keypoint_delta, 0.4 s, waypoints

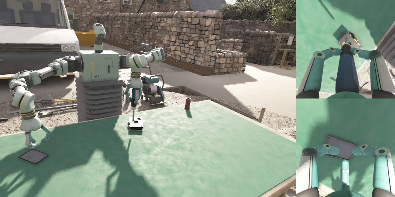R -509 589 827, 12 99 1, 88 -10 -47, 36, tips 0 -26 133, 22 13 132, -23 13 133. L -54 440 1120, 0 100 0, -98 0 18, 26, tips 0 22 144, 15 -11 144, -20 -9 145. Base. Camera 650, 2 35 94, 100 -7 0

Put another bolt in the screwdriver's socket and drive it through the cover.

R492508481498497520450507473t500500500i500500500m501500500 L500499500515499497485499503t500471482i472523476m531522476 B500500500
